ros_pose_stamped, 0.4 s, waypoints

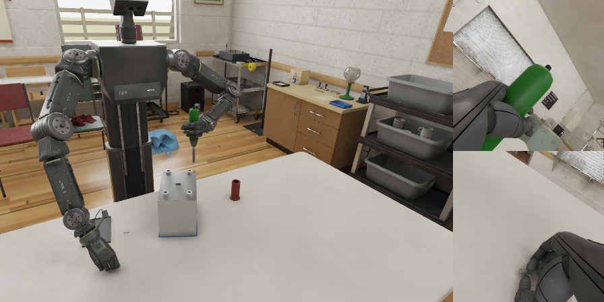R 557 -256 -2, -4 24 -97, 97 22 1, 3, tips 14 28 91, 15 51 92, 6 36 62, -8 34 55, -18 33 50. L 392 79 378, 12 -99 11, -96 -14 -24, 0, tips 14 -45 102, 17 -64 105, 4 -38 105, -10 -50 102, -24 -50 91. Base. Camera 1340 -369 791, -74 51 -44, 54 84 5
right_pose: {position: {x: 0.5573, y: -0.2565, z: -0.0023}, orientation: {x: -0.618, y: -0.776, z: -0.081, w: 0.092}}
right_gripper: {position: 0.0035}
right_thumb: {thumb_x: 0.0145, thumb_y: 0.0276, thumb_z: 0.0906}
right_index: {index_x: 0.0149, index_y: 0.0510, index_z: 0.0918}
right_middle: {middle_x: 0.0056, middle_y: 0.0364, middle_z: 0.0620}
right_ring: {ring_x: -0.0080, ring_y: 0.0337, ring_z: 0.0552}
right_little: {little_x: -0.0177, little_y: 0.0326, little_z: 0.0500}
left_pose: {position: {x: 0.3915, y: 0.0794, z: 0.3775}, orientation: {x: 0.442, y: -0.499, z: 0.613, w: 0.423}}
left_gripper: {position: 0.0000}
left_thumb: {thumb_x: 0.0135, thumb_y: -0.0448, thumb_z: 0.1020}
left_index: {index_x: 0.0171, index_y: -0.0645, index_z: 0.1048}
left_middle: {middle_x: 0.0035, middle_y: -0.0384, middle_z: 0.1046}
left_ring: {ring_x: -0.0103, ring_y: -0.0497, ring_z: 0.1024}
left_little: {little_x: -0.0237, little_y: -0.0502, little_z: 0.0912}
base: {forward: 0.0000, left: 0.0000, turn_left: 0.000}

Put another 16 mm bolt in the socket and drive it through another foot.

right_pose: {position: {x: 0.5580, y: -0.2566, z: -0.0056}, orientation: {x: -0.618, y: -0.777, z: -0.081, w: 0.092}}
right_gripper: {position: 0.0005}
right_thumb: {thumb_x: 0.0155, thumb_y: 0.0327, thumb_z: 0.0880}
right_index: {index_x: 0.0161, index_y: 0.0443, index_z: 0.0887}
right_middle: {middle_x: 0.0056, middle_y: 0.0364, middle_z: 0.0595}
right_ring: {ring_x: -0.0080, ring_y: 0.0337, ring_z: 0.0532}
right_little: {little_x: -0.0177, little_y: 0.0326, little_z: 0.0480}
left_pose: {position: {x: 0.3928, y: 0.0789, z: 0.3776}, orientation: {x: 0.444, y: -0.501, z: 0.612, w: 0.422}}
left_thumb: {thumb_x: 0.0127, thumb_y: -0.0707, thumb_z: 0.0870}
left_index: {index_x: 0.0174, index_y: -0.0573, index_z: 0.1046}
left_middle: {middle_x: 0.0043, middle_y: -0.0277, middle_z: 0.0990}
left_ring: {ring_x: -0.0103, ring_y: -0.0496, ring_z: 0.1024}
left_little: {little_x: -0.0227, little_y: -0.0494, little_z: 0.0909}
base: {forward: 0.0000, left: -0.0001, turn_left: 0.000}
